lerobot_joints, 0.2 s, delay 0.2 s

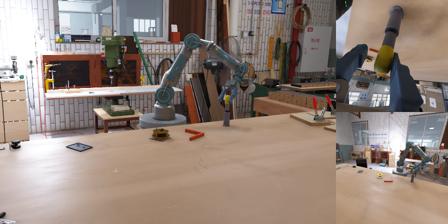R joints -57 21 104 -36 79 131, 394 294 165, 33 -56 -76, 86 51 0, 58. Torso joints 5. Base. Camera 2068 -883 534, -89 40 -22, 41 91 1
{"j1.pos": -56.8, "j2.pos": 21.0, "j3.pos": 103.6, "j4.pos": -36.0, "j5.pos": 78.5, "j6.pos": 131.5, "grip.pos": 65, "t1.pos": 5.2, "forward.pos": 0.0, "left.pos": 0.0, "turn_left.pos": 0.0}

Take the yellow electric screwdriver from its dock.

{"j1.pos": -56.8, "j2.pos": 21.1, "j3.pos": 103.6, "j4.pos": -36.0, "j5.pos": 78.5, "j6.pos": 131.2, "grip.pos": 20, "t1.pos": 5.2, "forward.pos": 0.0, "left.pos": -0.3, "turn_left.pos": 0.0}
